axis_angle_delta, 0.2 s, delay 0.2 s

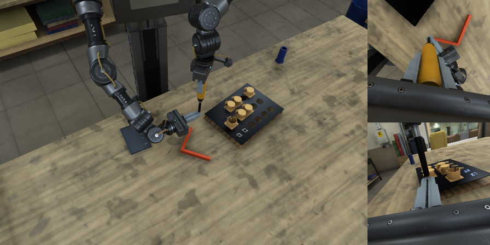R 553 61 102, -18 98 3, 98 18 1, 2. L 551 68 270, 0 0 -100, 79 -62 0, 30. Base. Camera 1242 -256 1047, -56 21 -80, 31 95 3

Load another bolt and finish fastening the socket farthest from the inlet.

right position: 0.0 0.0 0.0; gripper: 0.0
left position: 0.0 0.0 -0.6; gripper: 0.0
base: 0.0 0.0 0.0
